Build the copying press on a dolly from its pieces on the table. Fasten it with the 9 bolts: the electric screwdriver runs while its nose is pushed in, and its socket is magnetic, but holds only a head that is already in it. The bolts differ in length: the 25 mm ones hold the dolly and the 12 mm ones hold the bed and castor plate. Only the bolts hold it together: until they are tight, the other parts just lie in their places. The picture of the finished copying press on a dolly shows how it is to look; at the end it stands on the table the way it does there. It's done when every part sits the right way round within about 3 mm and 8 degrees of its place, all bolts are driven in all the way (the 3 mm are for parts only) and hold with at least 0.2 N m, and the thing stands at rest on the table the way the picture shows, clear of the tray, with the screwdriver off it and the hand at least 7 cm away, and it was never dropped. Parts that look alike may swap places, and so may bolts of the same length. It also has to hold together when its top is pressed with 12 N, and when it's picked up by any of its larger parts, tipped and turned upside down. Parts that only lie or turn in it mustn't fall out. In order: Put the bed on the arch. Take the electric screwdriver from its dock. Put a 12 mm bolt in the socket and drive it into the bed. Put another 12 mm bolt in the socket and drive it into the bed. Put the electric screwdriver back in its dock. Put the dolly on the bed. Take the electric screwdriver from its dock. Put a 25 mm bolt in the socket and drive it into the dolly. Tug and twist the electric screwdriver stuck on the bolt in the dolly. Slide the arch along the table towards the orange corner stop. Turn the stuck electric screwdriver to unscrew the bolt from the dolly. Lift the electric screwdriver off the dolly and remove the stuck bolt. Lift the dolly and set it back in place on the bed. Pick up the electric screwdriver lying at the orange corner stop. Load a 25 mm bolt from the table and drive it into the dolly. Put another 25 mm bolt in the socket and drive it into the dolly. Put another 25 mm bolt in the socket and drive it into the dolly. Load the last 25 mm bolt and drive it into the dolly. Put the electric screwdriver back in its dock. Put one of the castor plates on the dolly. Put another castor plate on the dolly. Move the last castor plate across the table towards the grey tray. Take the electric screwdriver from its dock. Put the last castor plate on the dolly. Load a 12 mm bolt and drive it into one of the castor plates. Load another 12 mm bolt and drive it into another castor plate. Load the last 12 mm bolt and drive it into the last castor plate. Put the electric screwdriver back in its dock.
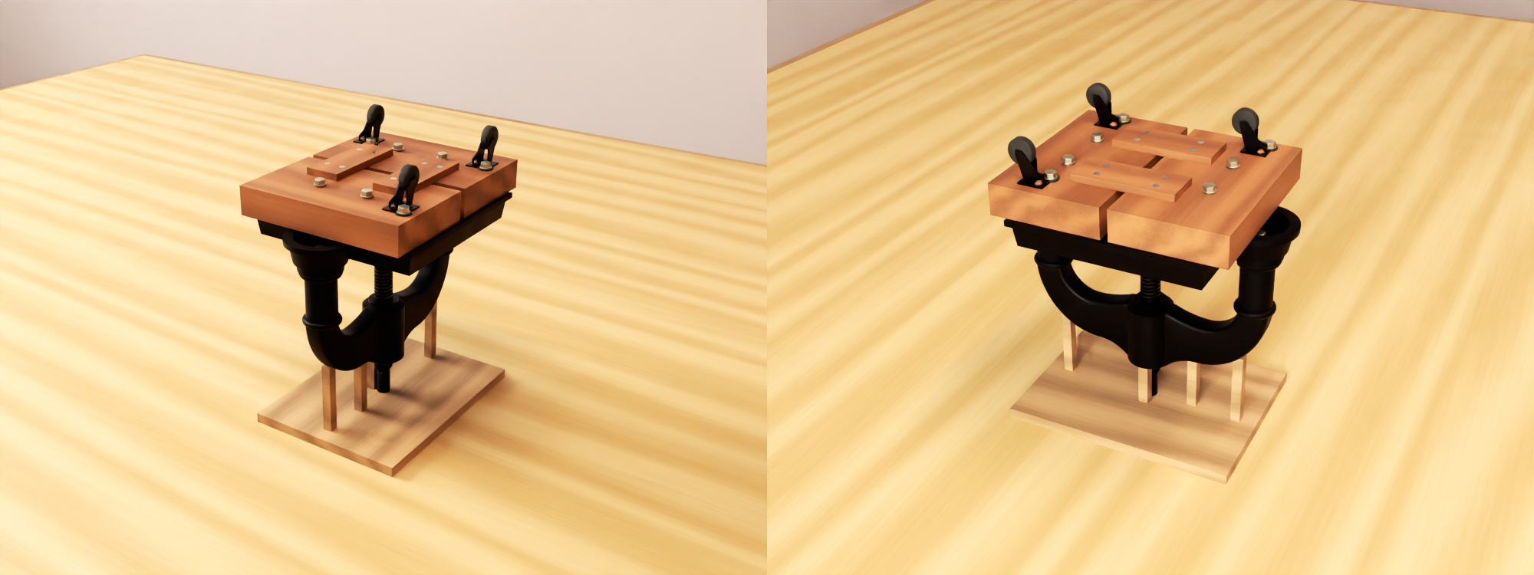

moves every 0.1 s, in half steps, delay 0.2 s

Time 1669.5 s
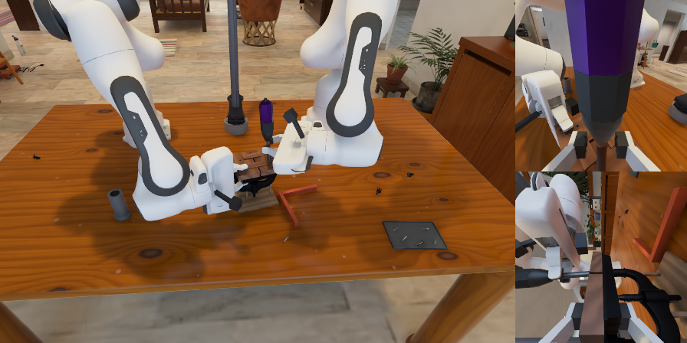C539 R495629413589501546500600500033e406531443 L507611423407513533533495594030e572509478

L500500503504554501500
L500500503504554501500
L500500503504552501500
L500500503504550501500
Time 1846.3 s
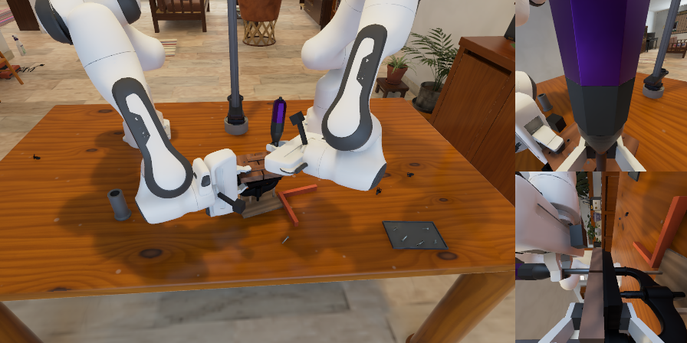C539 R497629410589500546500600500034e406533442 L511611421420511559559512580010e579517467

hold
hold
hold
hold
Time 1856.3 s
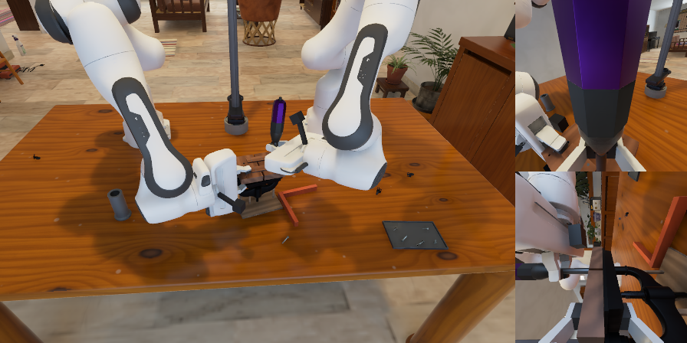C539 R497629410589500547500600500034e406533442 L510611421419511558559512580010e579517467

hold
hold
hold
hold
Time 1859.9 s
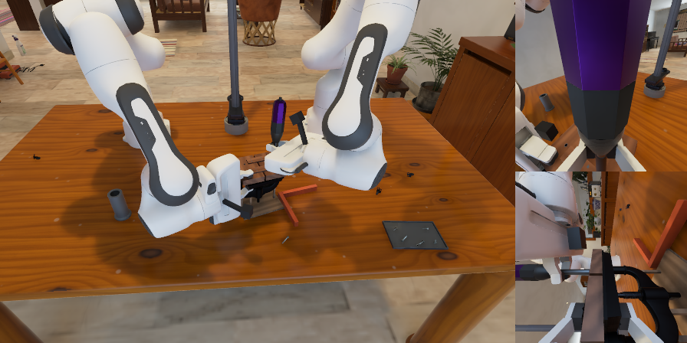C539 R498629406582501557500600500034e408538438 L511611421419511557558513580010e579517467

hold
hold
hold
hold
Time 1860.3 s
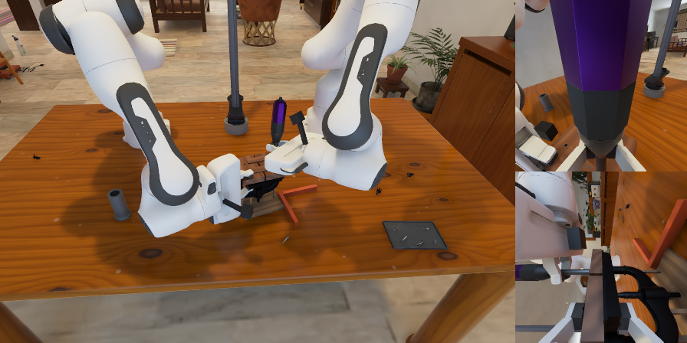C539 R498629406582501557499600500034e408538439 L511611421419511558559512580010e579517467

hold
hold
hold
hold
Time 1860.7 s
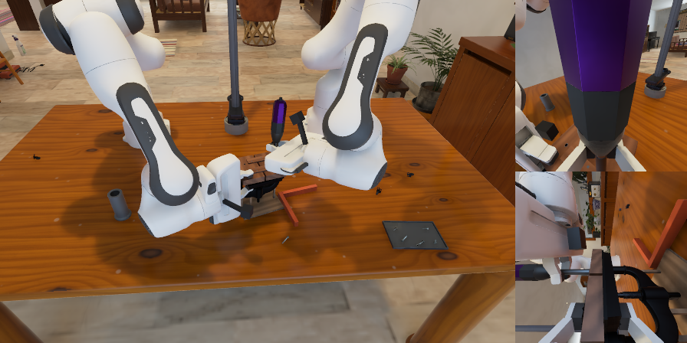C539 R498629406582501557499600500034e408538439 L511611421419511558559512580010e579517467

hold
hold
hold
hold
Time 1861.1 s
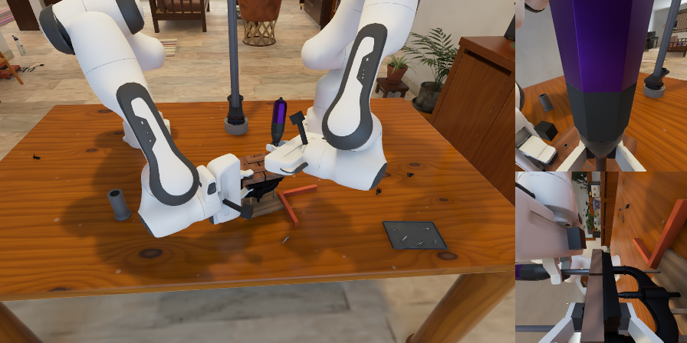C539 R498629406582501557499600500034e408538439 L511611421420511559560512579010e579517467

hold
hold
hold
hold
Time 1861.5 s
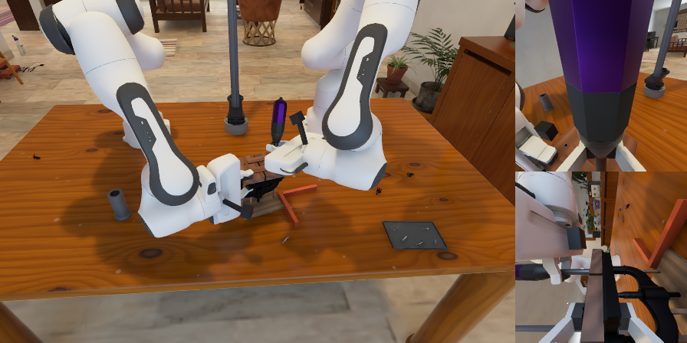C539 R498629406582501557499600500034e408538439 L511611421420511559560512579010e579517467

hold
hold
hold
hold
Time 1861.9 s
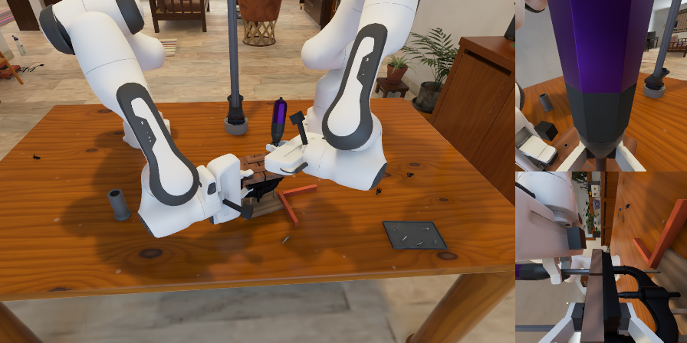C539 R498629406582501557499600500034e408538439 L511611421419511558559512580010e579517467

hold
hold
hold
hold
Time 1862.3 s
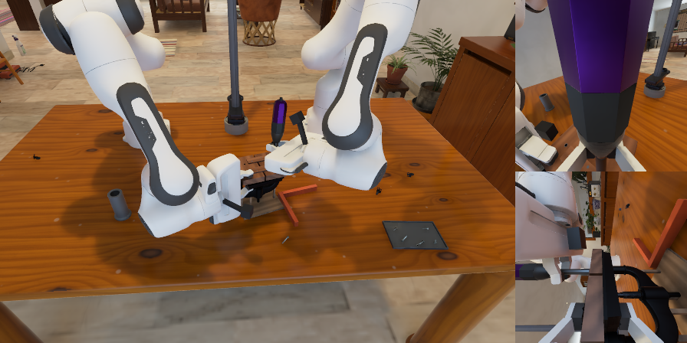C539 R498629406582501557499600500034e408538439 L511611421419511558559512580010e579517467

hold
hold
hold
hold
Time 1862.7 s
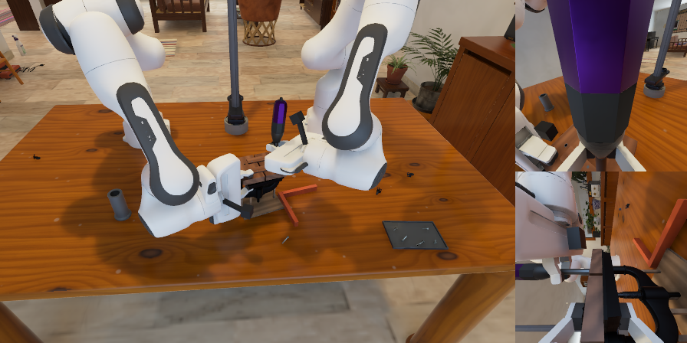C539 R498629406582501557499600500034e408538439 L511611421420511559560512579010e579517467

hold
hold
hold
hold
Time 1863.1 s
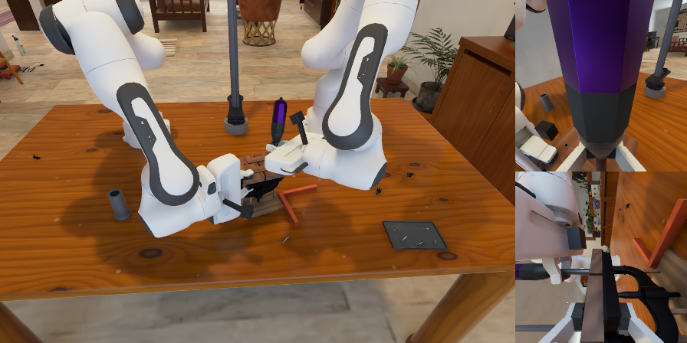C539 R498629406582501557499600500034e408538439 L511611421419511558559512580010e579517467

hold
hold
hold
hold
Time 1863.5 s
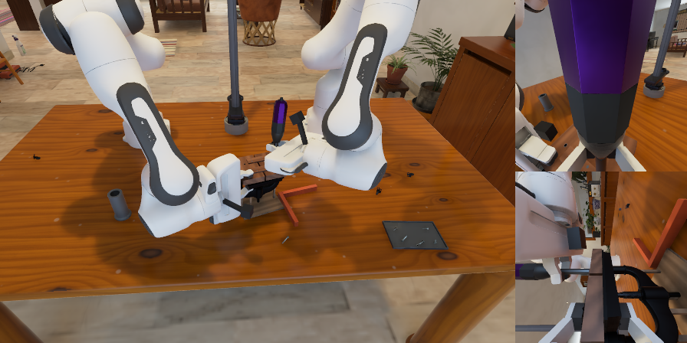C539 R498629407582501557499600500034e408538439 L511611421419511558559512580010e579517467

hold
hold
hold
hold
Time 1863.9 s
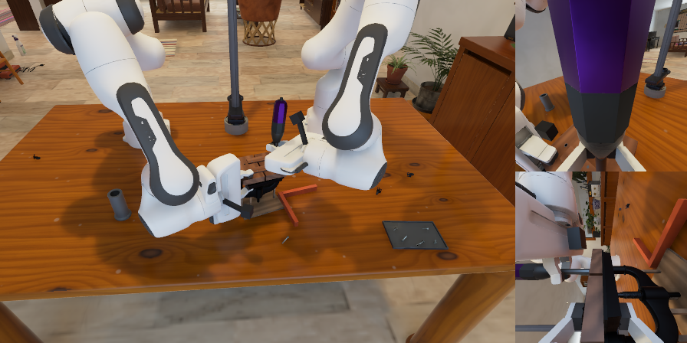C539 R498629407582501557499600500034e408538439 L511611421420511558559512580010e579517467

hold
hold
hold
hold
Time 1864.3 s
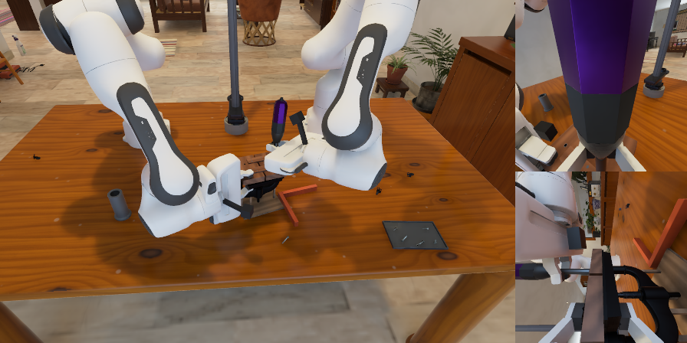C539 R498629407582501557499600500034e408538439 L511611421419511558559512580010e579517467

hold
hold
hold
hold
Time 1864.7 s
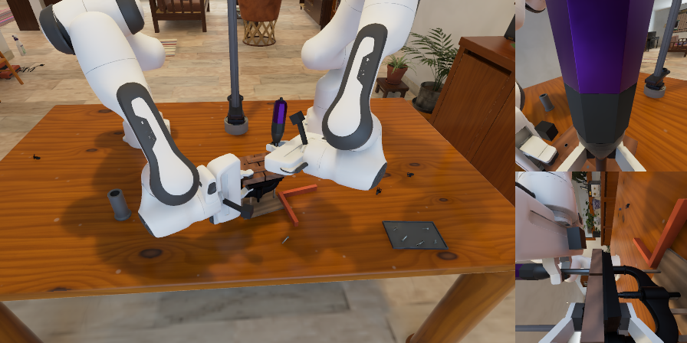C539 R498629407582501557499600500034e408538439 L511611421419511558559512580010e579517467

hold
hold
hold
hold
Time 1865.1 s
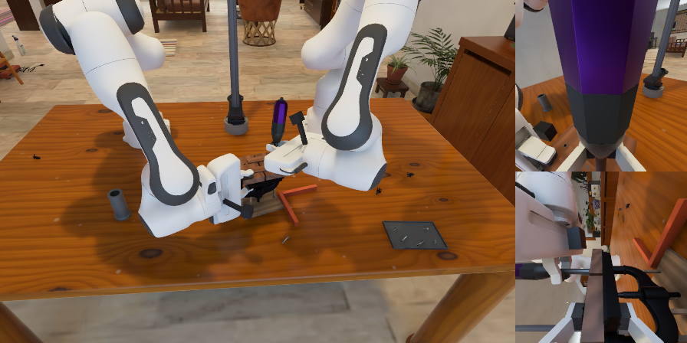C539 R498629407582501557499600500034e408538439 L511611421420511558559512580010e579517467

hold
hold
hold
hold
